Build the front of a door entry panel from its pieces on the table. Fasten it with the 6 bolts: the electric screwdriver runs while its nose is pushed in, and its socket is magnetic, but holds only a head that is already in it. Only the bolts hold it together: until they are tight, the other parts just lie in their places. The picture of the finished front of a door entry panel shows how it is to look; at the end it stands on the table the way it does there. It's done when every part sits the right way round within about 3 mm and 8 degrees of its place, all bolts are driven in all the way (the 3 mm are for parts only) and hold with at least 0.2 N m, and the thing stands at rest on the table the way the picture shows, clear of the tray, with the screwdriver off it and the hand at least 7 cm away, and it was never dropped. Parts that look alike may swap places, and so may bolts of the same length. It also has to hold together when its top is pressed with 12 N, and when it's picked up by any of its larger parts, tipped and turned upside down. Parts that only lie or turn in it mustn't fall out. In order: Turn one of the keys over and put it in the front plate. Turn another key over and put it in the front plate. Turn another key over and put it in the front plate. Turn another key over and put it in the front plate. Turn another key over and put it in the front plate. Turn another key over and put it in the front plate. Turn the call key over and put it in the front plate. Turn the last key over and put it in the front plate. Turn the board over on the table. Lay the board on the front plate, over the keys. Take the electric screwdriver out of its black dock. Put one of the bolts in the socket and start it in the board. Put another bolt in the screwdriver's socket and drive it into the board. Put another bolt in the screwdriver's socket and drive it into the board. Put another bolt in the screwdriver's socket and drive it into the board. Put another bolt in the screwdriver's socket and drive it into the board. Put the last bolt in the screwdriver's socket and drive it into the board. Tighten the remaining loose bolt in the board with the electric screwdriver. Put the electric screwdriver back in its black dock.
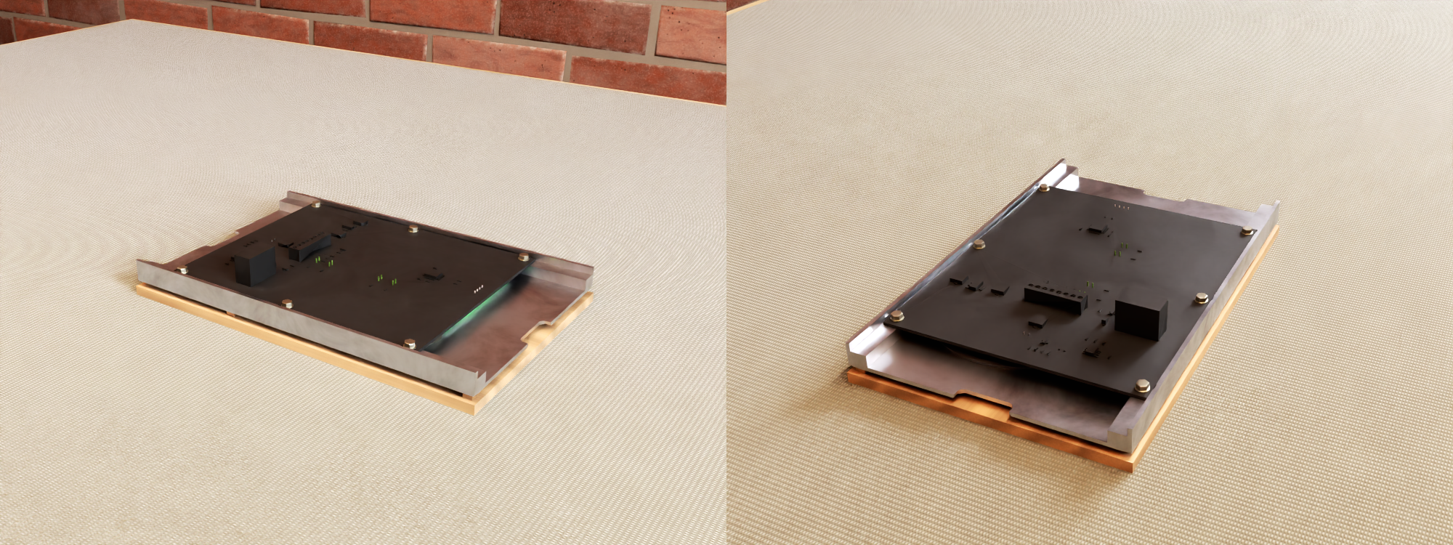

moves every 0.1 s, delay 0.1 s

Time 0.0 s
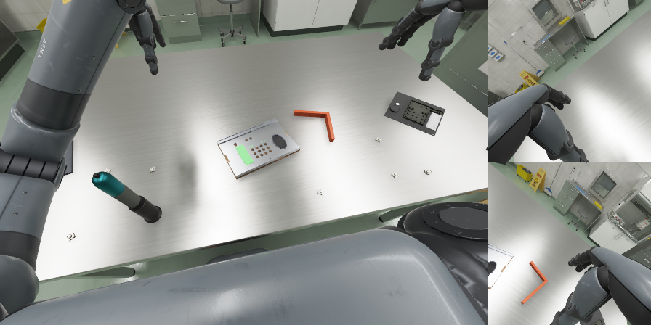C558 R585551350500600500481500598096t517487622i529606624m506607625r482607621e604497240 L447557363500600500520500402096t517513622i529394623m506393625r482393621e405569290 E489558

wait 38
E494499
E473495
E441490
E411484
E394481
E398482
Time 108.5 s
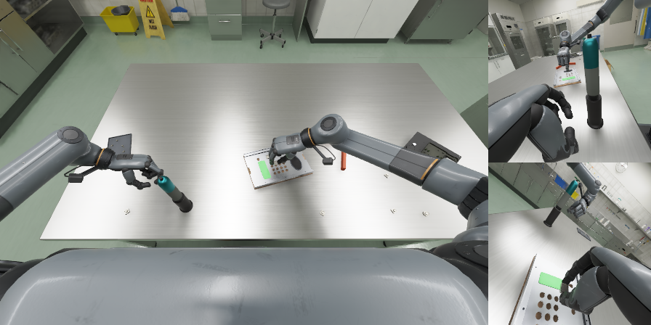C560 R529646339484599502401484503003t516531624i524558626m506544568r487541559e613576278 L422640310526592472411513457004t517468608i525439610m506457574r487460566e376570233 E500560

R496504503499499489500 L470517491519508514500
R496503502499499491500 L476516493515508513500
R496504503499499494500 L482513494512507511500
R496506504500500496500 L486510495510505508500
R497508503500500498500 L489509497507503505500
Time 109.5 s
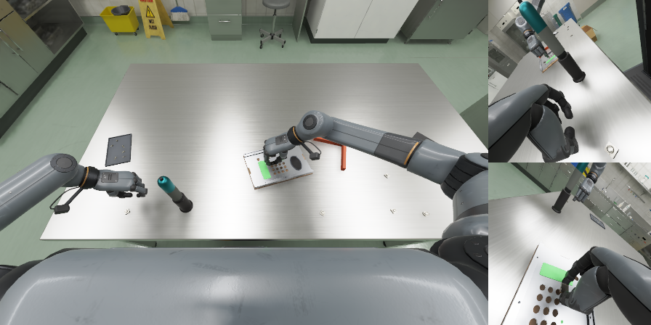C560 R527651342500600500400500502003t516531624i524558626m506544568r487541559e609575286 L406651306501600500404501473004t517468608i525439610m506457574r487460566e376566223 E500560

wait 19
Lt500499500i500501500
R500503500500498500500 L497500496501505500500t501498499i500502499
R500506499500495500500 L491501491501514499500t501496498i500505498m500500498r500500498
R500507499499495500500 L487503486501520498500t501495498i500506497m500500497r500500497
R499505500499497500500 L484505481501522499500m500500497r500500497
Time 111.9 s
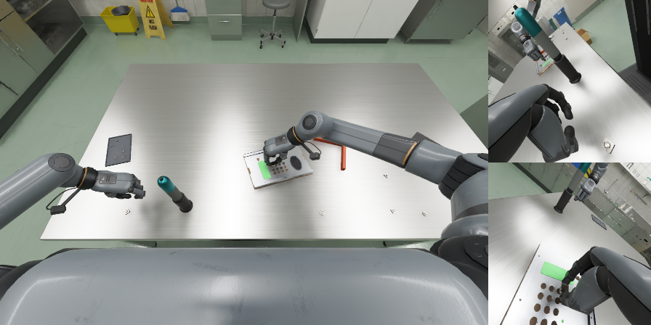C560 R527653341500600500400500497003t516531624i524558626m506544568r487541559e607576287 L403651303502600501400502491000t518465606i525443608m506457573r487460565e376567224 E500560

R500503501 L484508481500521500500t499502501i500498501m500500502r500500502e498497506
R500502500 L487510484499519501500i500496502
R500502500t501507499 L491511490499514502500
L495512494499509502500
Rt501507498 L498510496499505501500
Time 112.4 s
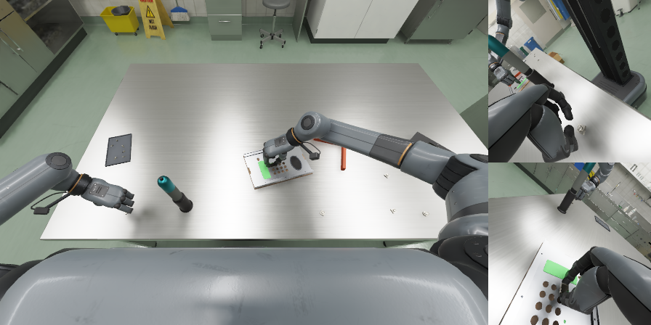C560 R527654342500600499400500496003t516532624i524558626m506544568r487541559e607577287 L397656296501600500402501520001t517467607i525441609m506457574r487460566e376567227 E500560

hold
hold
hold
hold
Rt501505499i499495498
Rt501502499i500498499
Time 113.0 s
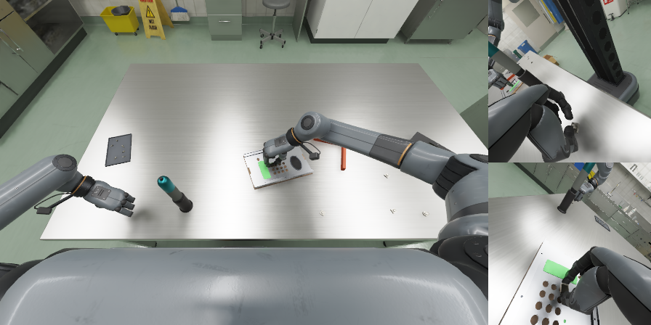C560 R527654342500600499400500496003t516532624i524558625m506544568r487541559e607577287 L397658295501600500403501523001t517467607i525441609m506457575r487460566e376568227 E500560

Rt500499500i500501500
Rt500499500i500501500
Rt500498500i500502500
Rt500498500i500502500
Rt500496500i500504500
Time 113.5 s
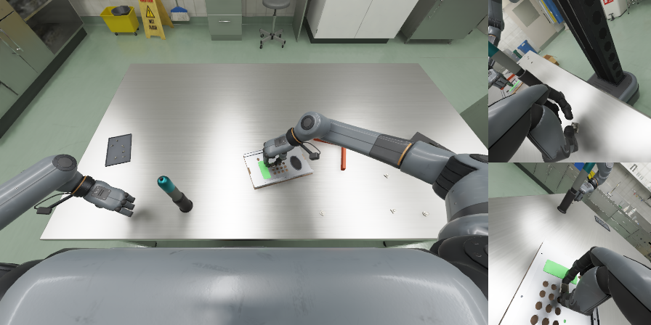C560 R527654342500600499400500496006t516529624i525560625m506544568r487541559e607577287 L397658295501600500403501522001t517467607i525441609m506457575r487460566e376568227 E500560

Rt500497500i500505500
Rt501500500
Rt500501500
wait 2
Rt500499500i500505501m500500501r500500501
R500497499t501499500m500500504r500499504
R500493499t501500500m500500505r500499505
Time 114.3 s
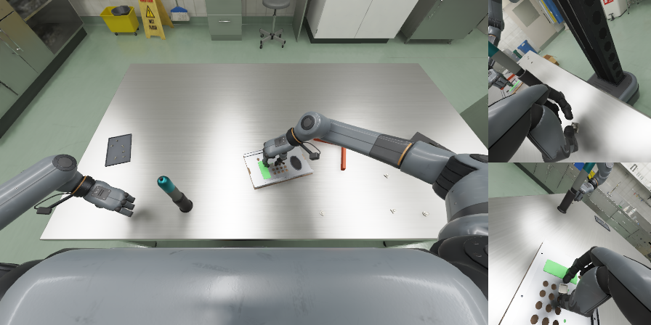C560 R527654342500600499400500496010t516527624i525564625m506544568r487541560e607576287 L397658295501600500403501522001t517467607i525441609m506457575r487460566e376568227 E500560

R500489500t501500500i500504500m500500505r500499505
R500485500i500499499
R500481500i500498499m500500502r500500502
R500479500
R500485501i500499500
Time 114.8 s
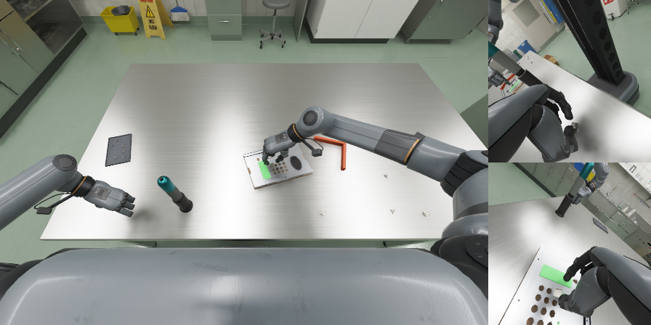C560 R527646342500600500400500496012t517527624i525567625m506544574r487540566e609572287 L397658295501600500403501522001t517467607i525441609m506457575r487460566e376568227 E500560

R500494500
hold
hold
R500500500
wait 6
R500501501t500503500i500497500
R499507502t500505500i499495500
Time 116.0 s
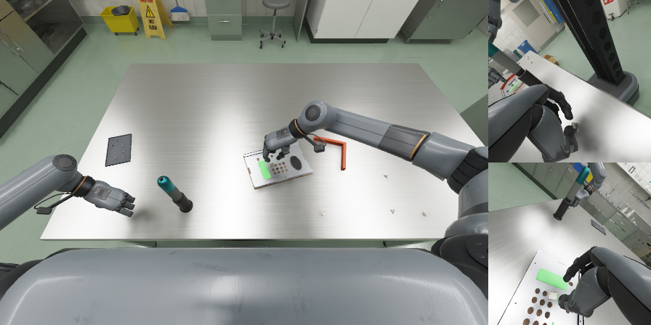C560 R527643342500600499400500496011t517527624i525566625m506544574r487540566e609571287 L397658295501600500403501522001t517467607i525441609m506457575r487460566e376568227 E500560

R498514504t500505500i500495500
R498518506t500505500i499495500
R498517506t500505500i500495500
R499512502t500505500i500495500
R500507499t500505500i499494500
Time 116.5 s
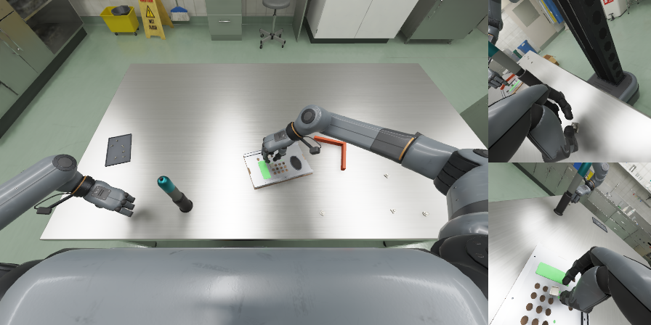C560 R526651344500600499400500496000t517535624i524558625m506544574r487540566e606576288 L397658295501600500403501522001t517467607i525441609m506457575r487460566e376568227 E500560

R501504497t500505500i499494500
R501502497t500505500i500495500
R501501497t500504499i499495498
R501501497t500506498i499492497m500500497r500500498
R501501496t501504499i500497499
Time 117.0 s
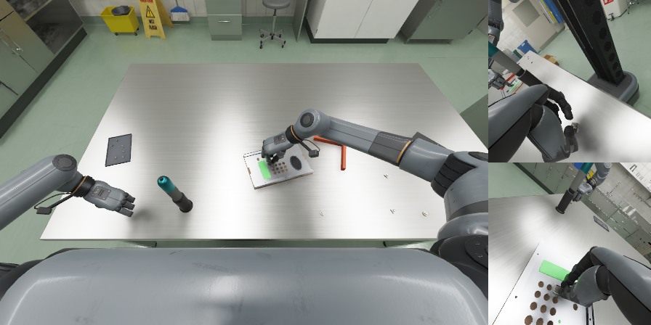C560 R526653343500600499400500496000t516540624i524550625m506544574r487540566e606576288 L397658295501600500403501522001t517467607i525441609m506457575r487460566e376568227 E500560

R501501496t501505499m500500499
R501501497t501504499i500501500m500500501r500500501
R501500498t501505499r500500501
R501496499t501502499i500502500m500500501
R500492500m500500502r500500501
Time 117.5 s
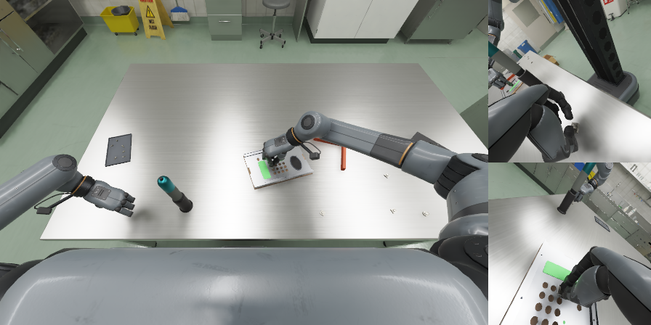C560 R527653341500600499400500496000t516539624i524550625m506544573r487540565e607576287 L397658295501600500403501522001t517467607i525441609m506457575r487460566e376568227 E500560

R500488500t501496500i501511502
R500484500t501501499i500503500r500500501
R500482500t501496499i501508500
R500483500t500491500i501514501
R500490500t500488500i501515499
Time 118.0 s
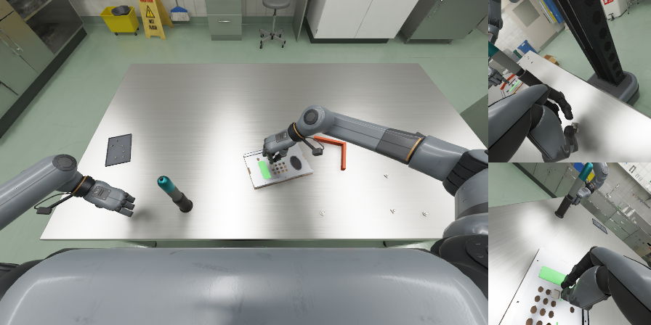C560 R527645341500600500400500496000t517537623i524554625m506544575r487540567e609572287 L397658295501600500403501522001t517467607i525441609m506457575r487460566e376568227 E500560

hold
hold
Ri500501500
hold
hold
